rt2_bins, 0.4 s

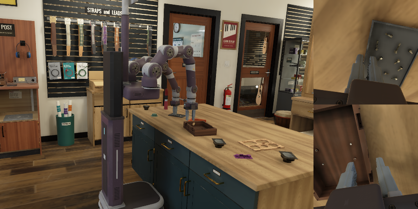R 403 -152 101, 0 0 -100, -98 20 0, 38. L 535 300 32, -1 0 -100, 82 57 0, 10. Base. Camera -617 -1671 554, 43 88 -19, 90 -43 3

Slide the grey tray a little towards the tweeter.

0 128 128 128 128 128 128 153 128 128 125 128 128 128 227 128 128 128
